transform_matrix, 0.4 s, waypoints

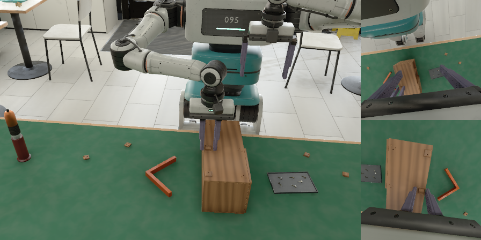R 459 -51 150, 0 0 -100, 5 -100 0, 30. L 283 114 332, 0 0 -100, 0 100 0, 128. Base. Camera 1275 -68 813, -82 -8 -57, -10 99 1
right matrix: 0.999 0.051 0.000 0.459 0.051 -0.999 0.005 -0.051 0.000 -0.005 -1.000 0.150; gripper: 0.030
left matrix: -1.000 -0.001 0.000 0.283 -0.001 1.000 0.000 0.114 0.000 0.000 -1.000 0.332; gripper: 0.128
base: 0.000 0.000 0.000

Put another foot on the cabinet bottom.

right matrix: 0.999 0.053 0.001 0.459 0.053 -0.999 -0.001 -0.051 0.001 0.001 -1.000 0.154; gripper: 0.035
